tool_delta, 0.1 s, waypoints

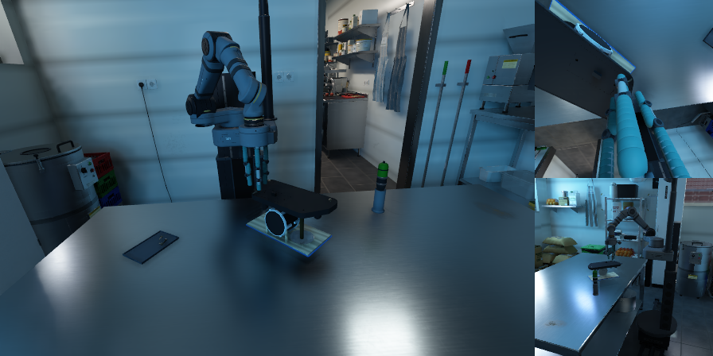R -50 343 816, -1 100 0, -78 0 -62, 46. Base. Camera 512, -2 37 93, 100 5 0

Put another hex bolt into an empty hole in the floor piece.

R501501502500500504471 B500499500
